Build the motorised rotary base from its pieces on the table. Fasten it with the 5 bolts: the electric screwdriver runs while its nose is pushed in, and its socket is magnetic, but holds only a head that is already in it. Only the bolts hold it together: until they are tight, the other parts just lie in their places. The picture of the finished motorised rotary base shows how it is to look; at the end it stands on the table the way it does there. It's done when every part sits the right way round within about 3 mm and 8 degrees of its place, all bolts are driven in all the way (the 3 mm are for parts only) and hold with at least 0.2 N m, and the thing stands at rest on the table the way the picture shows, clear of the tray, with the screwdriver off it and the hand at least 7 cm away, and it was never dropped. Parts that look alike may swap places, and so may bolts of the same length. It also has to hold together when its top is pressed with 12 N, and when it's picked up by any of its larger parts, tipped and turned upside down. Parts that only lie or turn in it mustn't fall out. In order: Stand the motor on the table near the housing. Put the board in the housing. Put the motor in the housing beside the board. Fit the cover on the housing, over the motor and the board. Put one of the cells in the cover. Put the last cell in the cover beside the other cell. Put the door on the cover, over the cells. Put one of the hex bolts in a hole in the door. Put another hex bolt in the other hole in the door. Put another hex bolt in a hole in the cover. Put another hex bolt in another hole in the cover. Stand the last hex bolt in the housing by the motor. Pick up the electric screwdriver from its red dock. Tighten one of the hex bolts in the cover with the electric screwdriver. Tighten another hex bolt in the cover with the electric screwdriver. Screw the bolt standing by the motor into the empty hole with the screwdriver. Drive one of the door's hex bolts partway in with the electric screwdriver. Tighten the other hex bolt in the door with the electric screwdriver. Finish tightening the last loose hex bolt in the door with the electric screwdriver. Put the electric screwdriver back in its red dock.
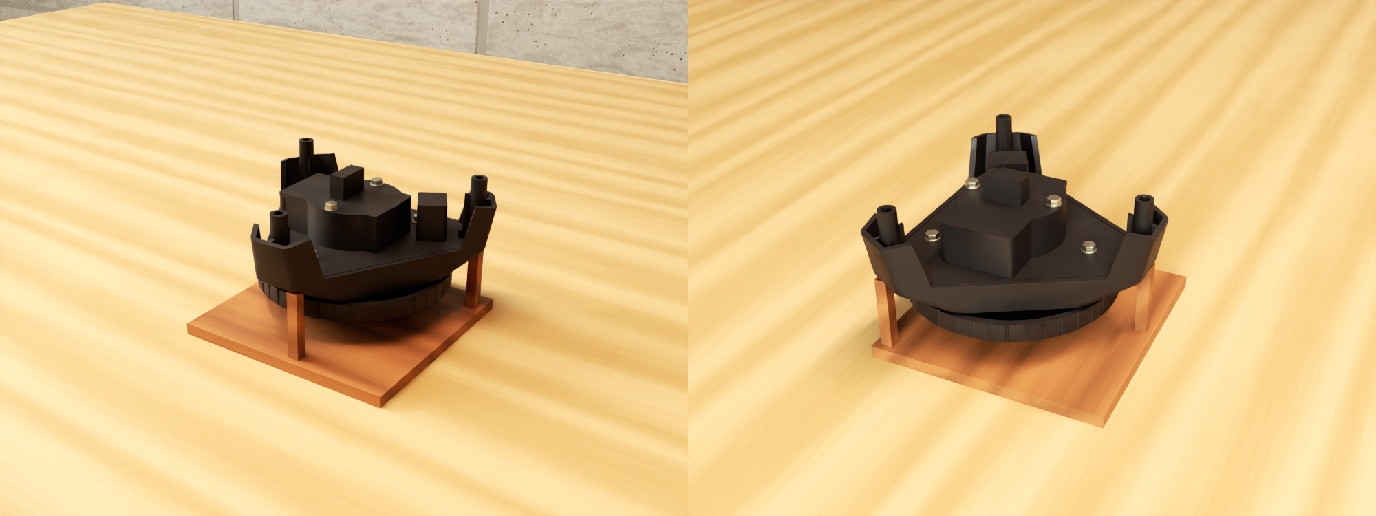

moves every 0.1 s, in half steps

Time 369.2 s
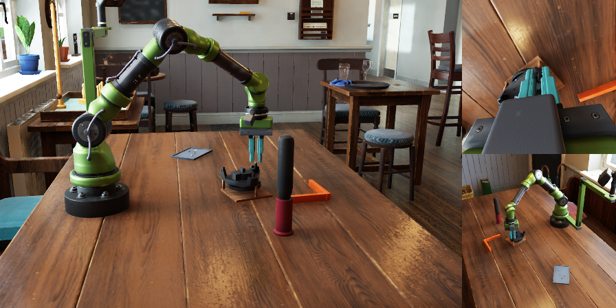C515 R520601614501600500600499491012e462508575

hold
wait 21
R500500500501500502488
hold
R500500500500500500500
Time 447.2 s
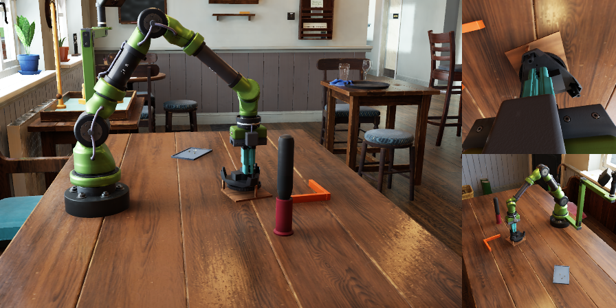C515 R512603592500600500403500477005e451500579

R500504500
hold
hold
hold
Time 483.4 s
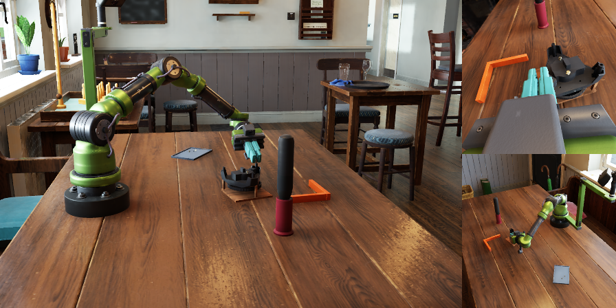C515 R520598609522533408402502478006e452535628

hold
hold
hold
hold
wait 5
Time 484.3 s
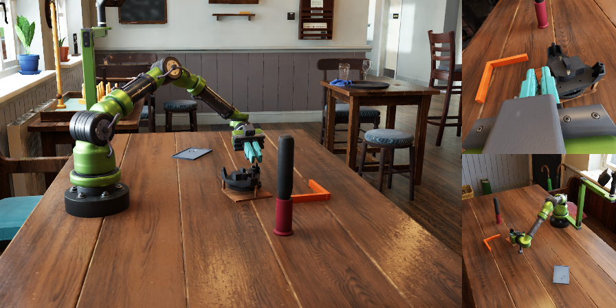C515 R520598609522533408402502478011e452535629

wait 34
R500498500
R500494503
R498488507503500500500
R498488507512500503500
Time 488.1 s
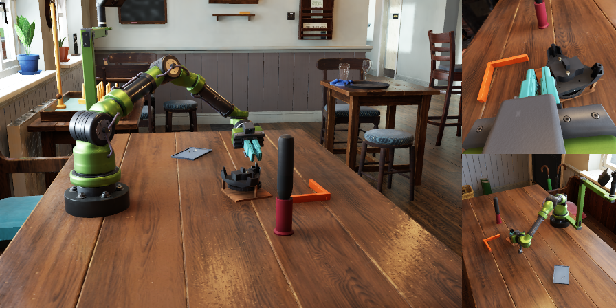C515 R519597610521535409402503478011e452534628

R499492506525500506500
R500498503540498510500
R498500501554498514500
R498500501562496518500e510418411
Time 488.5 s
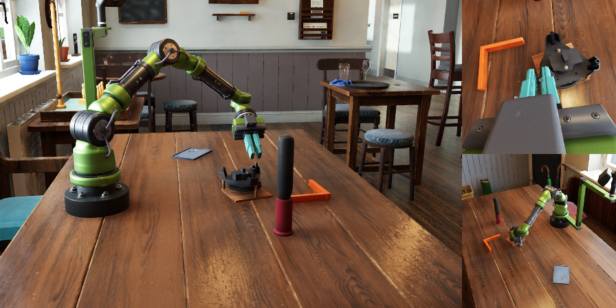C515 R519596611518565426403501478011e452522619

R498500501565492518500
R500500503557474519500
R500500503550452519500
R500500503543438523500
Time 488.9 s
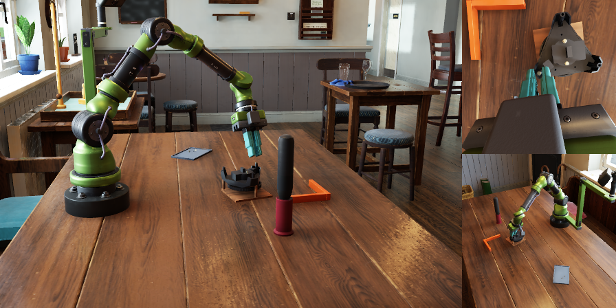C515 R519596611519591464412500453011e451506598

R500498503537430525500
R500500503532428528500
R500500500527426532500
R500500500520422530500
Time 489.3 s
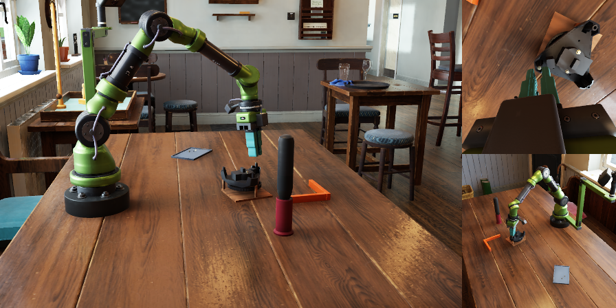C515 R518596611508600494450499413011e452502584

R498500501511420524504
R498500501504414515500
R498500501500408507500
R498502501500406503497
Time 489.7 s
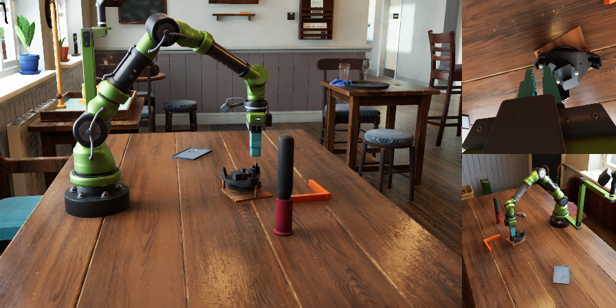C515 R518596611500600500514500401015e457504578

R498502501500408500500
R498500501500408500500
R498500501500406500500
R501502502500406500500e510506477
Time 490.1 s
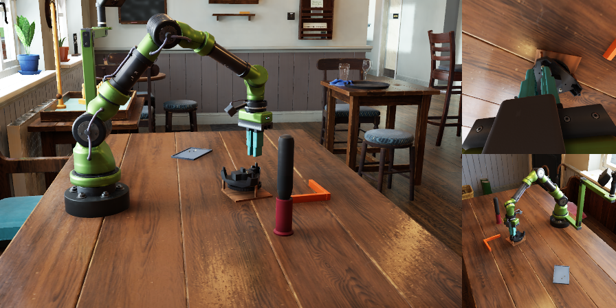C515 R519596612500600500575500434012e459505575

R500502500500408500500
R498500501500408500500
R498500501500408500500
R498500501500408500500
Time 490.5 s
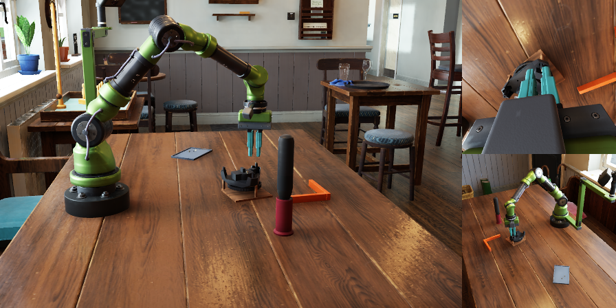C515 R519596612500600500600500499012e461507571

R500500503500408500500
R500500503500416500500
R500500503500426500500
R497502502500448500500
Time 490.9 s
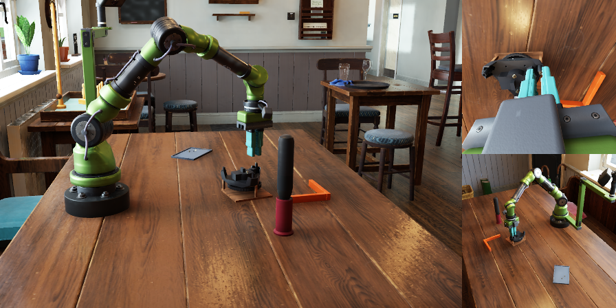C515 R519596613500600500583500555012e462508568

R496502505500472500500
R498500504500488500500
hold
R500500500
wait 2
